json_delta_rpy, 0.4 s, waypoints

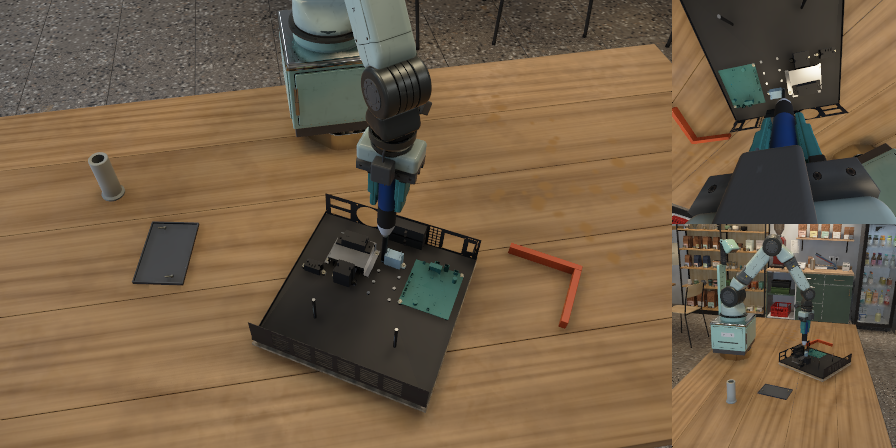R 423 3 190, -1 0 -100, -53 -85 0, 32. Camera 1050 -164 892, -64 8 -76, 15 99 -2

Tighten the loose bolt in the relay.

{"arm": {"position": {"x": -0.5, "y": 0.2, "z": 4.3}, "rotation": {"roll": -0.1, "pitch": 0.1, "yaw": 0.0}, "grip": 0.01}}
